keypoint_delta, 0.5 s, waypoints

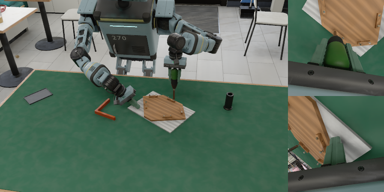R -70 971 1249, 65 76 -3, -76 65 3, 0. L 133 819 1282, -3 100 -10, -96 0 27, 36. Base. Camera 1752, -2 59 81, 100 4 0

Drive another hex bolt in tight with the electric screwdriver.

R500505500499502502499502502 L500500500512500496486500503 B500500500
